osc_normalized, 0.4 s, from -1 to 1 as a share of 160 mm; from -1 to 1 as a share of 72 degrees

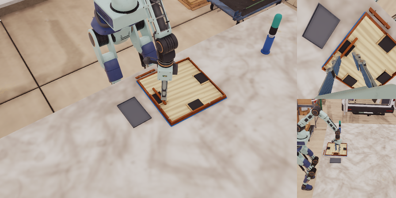R 519 -98 69, 0 0 -100, -78 63 0, 45. Base. Camera 1214 -636 1099, -53 34 -78, 56 83 -1

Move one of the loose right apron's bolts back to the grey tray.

[0.061, 0.030, -0.019, -0.001, -0.002, 0.383, 0.30, 0.000, 0.000, 0.000]
